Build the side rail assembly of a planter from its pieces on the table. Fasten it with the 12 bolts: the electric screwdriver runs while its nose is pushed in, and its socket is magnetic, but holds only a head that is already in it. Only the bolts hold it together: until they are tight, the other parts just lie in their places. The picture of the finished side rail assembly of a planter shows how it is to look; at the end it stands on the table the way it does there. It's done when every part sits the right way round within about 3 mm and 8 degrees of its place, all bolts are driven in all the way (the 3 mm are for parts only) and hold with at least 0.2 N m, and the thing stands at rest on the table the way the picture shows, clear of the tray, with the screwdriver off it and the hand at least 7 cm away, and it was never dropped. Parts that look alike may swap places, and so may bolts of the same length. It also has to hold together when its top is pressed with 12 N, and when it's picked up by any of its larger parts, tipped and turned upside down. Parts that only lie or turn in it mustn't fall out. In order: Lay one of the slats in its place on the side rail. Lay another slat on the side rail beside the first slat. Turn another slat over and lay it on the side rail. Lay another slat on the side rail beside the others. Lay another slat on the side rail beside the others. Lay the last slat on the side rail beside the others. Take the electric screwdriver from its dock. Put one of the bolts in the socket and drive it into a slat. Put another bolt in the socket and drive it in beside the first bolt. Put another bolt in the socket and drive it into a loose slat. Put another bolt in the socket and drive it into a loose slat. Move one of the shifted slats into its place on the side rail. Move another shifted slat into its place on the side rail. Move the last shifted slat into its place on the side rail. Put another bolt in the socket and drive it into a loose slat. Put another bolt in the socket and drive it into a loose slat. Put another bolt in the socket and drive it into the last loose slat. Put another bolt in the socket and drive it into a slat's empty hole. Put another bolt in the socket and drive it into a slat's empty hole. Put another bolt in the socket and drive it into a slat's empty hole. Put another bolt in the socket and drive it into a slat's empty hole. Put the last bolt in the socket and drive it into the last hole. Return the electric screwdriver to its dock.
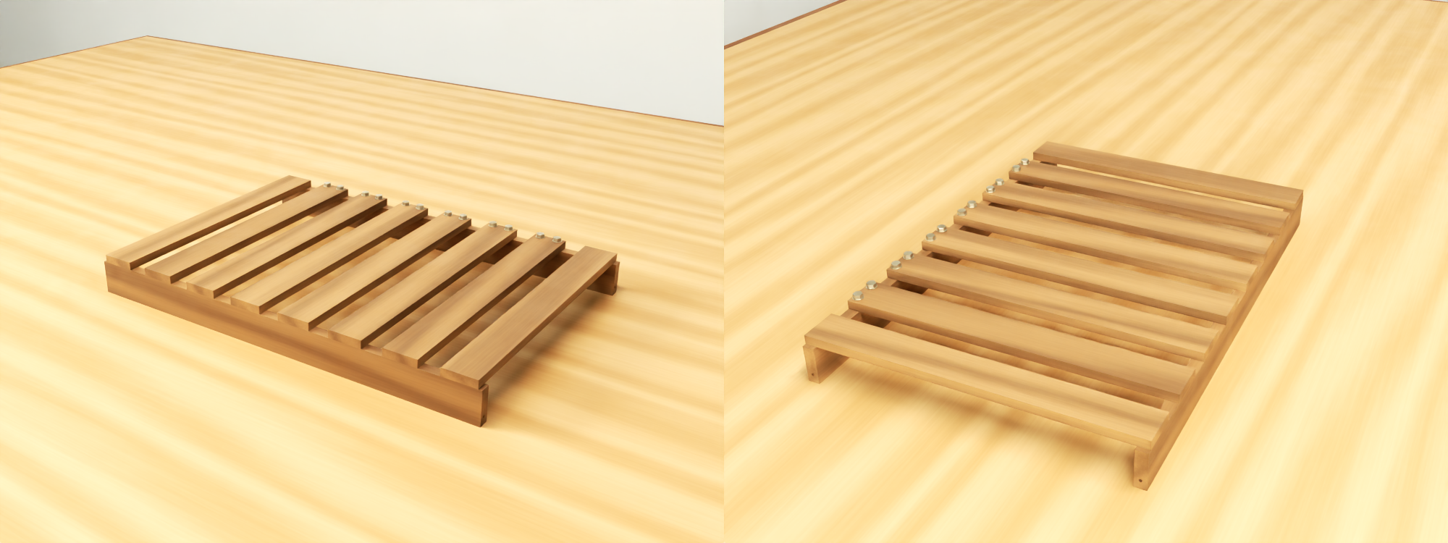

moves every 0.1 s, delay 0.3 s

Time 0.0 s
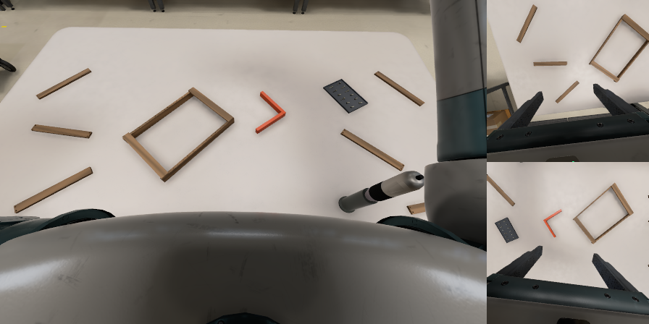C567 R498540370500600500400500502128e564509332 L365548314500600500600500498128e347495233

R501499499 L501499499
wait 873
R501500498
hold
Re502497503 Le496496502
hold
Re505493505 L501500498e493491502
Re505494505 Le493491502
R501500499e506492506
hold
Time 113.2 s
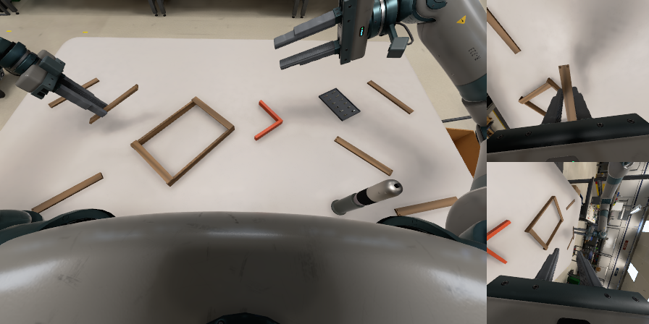C565 R523569351405533502467405500044e646580298 L394613350545589498468518593024e340564270

R517505488500500519500 L567479503490487484500
L569479502489487484500
R504501497500500506500 L570479502489487484500
L570478500488487484500
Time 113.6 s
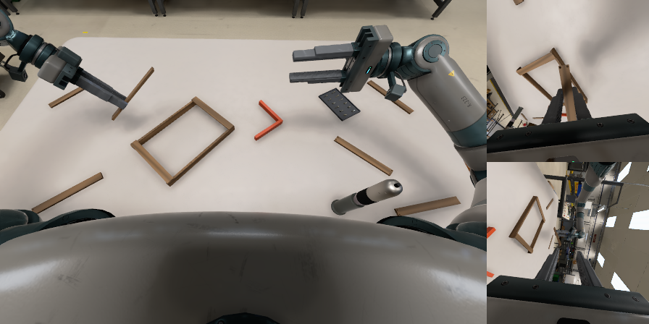C565 R530572345400505502495400500044e649595281 L414607352559581499458532585024e342567276

L570477497488488484500
L569477494487488484500
L568478491487489484500
L568478489487490483500
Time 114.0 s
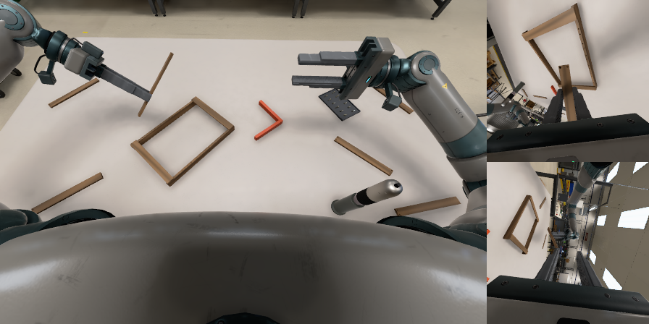C565 R531572345400499502501400501044e648598279 L436601353572570498454549574024e346572282

L567477487486490483500
L566478484486491484500
L566480482485491484500
L565481482485492484500e517519517
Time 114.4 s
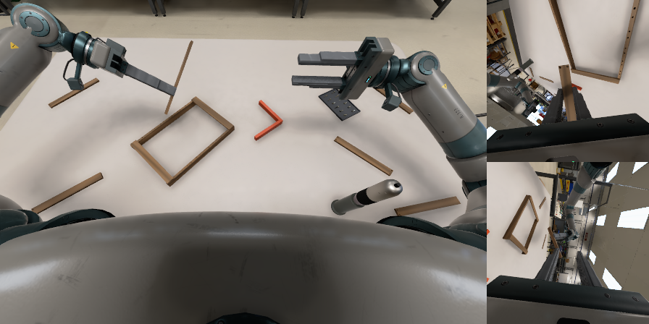C565 R531572345400499502501400501044e648598279 L457594351583556498456567560024e350578287

L566481482484493484500
L564480483484494484500
L563480483484494484500
L563479483484495484500
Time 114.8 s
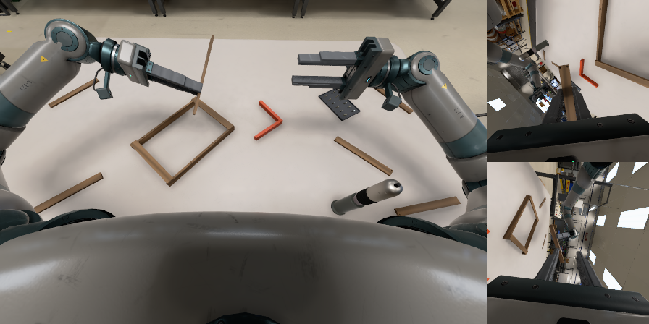C565 R531572345400499502501400501044e648598279 L475588347590543498462581546024e353582291

L564479481484495484500
L565478480484496485500
L565478480484497485500
L563478480484498485500
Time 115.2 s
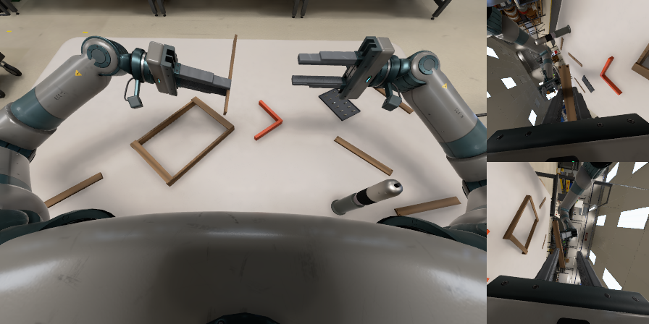C565 R530570338400499503501400501044e647595271 L497579335597525497477594526024e362588295

L559480482485498486500
L548483484487499488500
L534487488491499491500
L519492493
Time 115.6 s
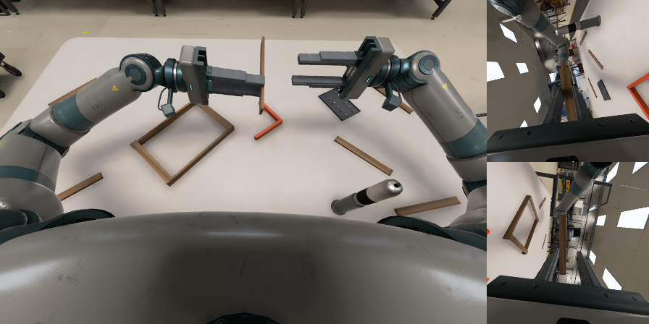C565 R530570338400499503501400501044e647595271 L517572329600508497492599509024e374595304

hold
L502498498499500499500
hold
hold
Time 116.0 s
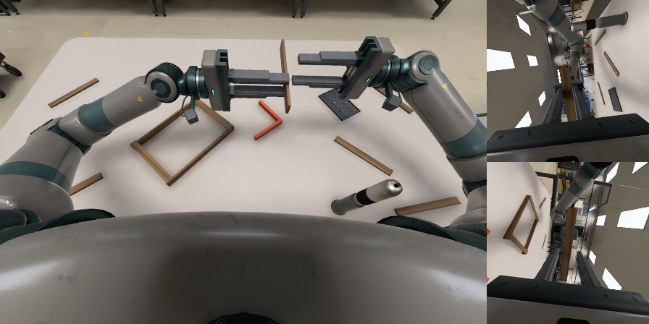C565 R530570338400499503501400501044e647595271 L526569326600500497500600501024e380598307

hold
hold
hold
hold
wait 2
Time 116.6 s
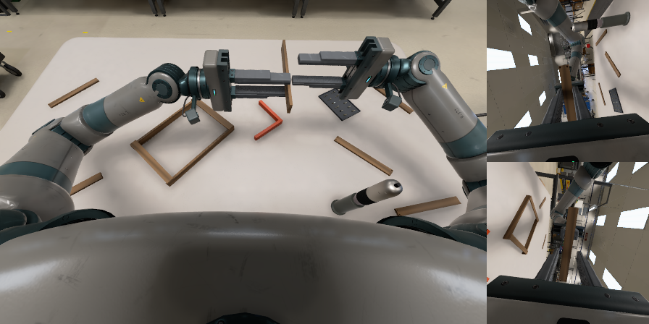C565 R530570338400499503501400501044e647595271 L526569326600500497500600500024e381598308

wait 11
R498500498
R495500498
R490500496501500499500
R485499495
R483498495
R485498497500501499500
R488499498
R492500498
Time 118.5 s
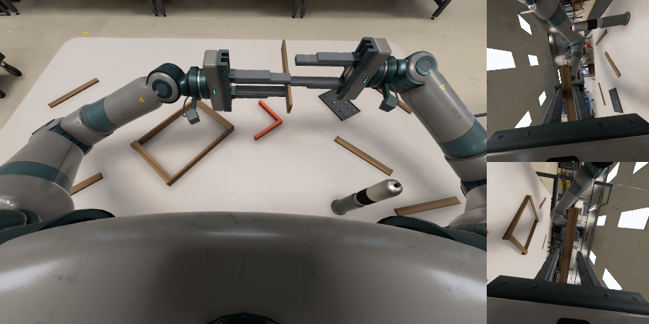C565 R527570337400500503500400500044e646595272 L526569326600500497500600500024e381598308

R495499499
R497499499
hold
R499499499500500500478
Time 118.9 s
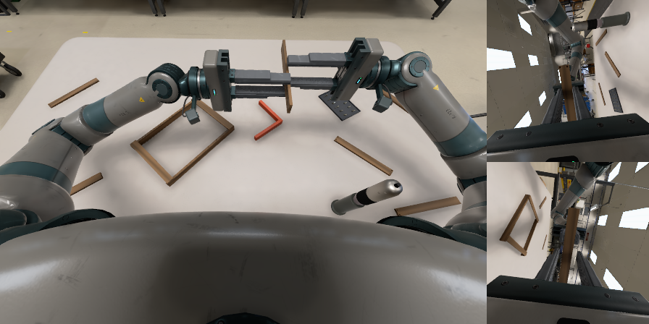C565 R524570337400501504499400500044e645596274 L526569326600500497500600500024e381598307

hold
hold
hold
hold
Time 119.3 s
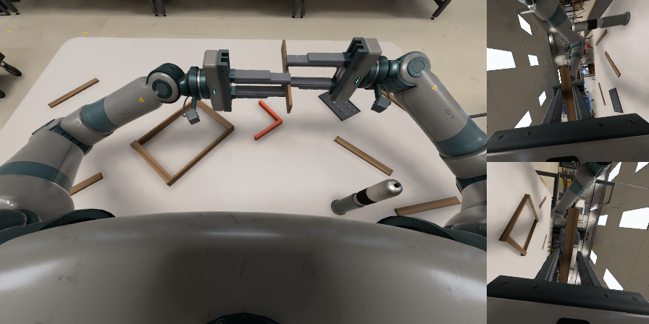C565 R523570337400501504499400500033e645596274 L526569326600500497500600500024e381598307

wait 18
L500501498500500501520
hold
hold
hold
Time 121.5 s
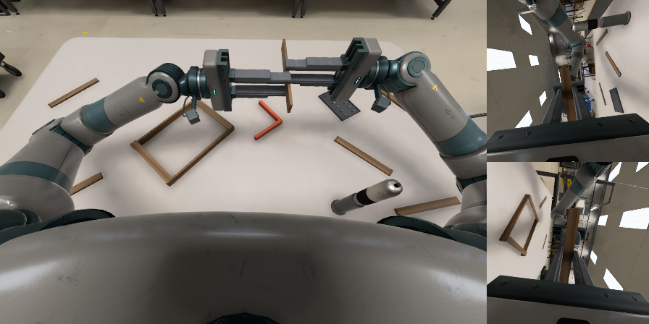C565 R523570337400501504499400500024e645595274 L526568326600499497501600500024e381598308

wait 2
L497499499
L493499500
L485499500
L474500500
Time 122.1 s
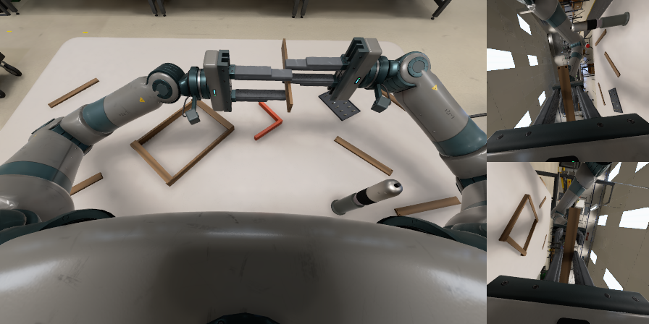C565 R523570337400501504499400500024e645596274 L526569326600500497500600500044e381598308

L466499499
L461499500
L463498500
L469499500
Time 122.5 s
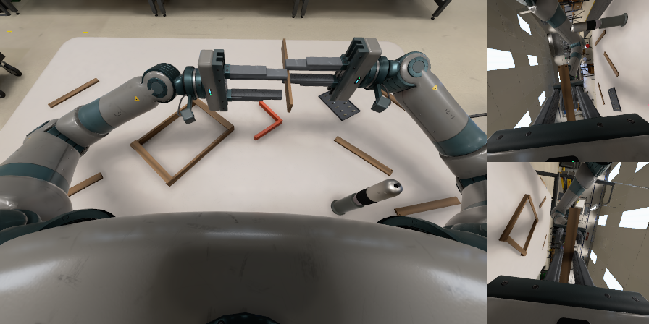C565 R523570337400501504499400500024e645596274 L523569327600501497499600500044e378598305

L479499499
L488499498
hold
hold
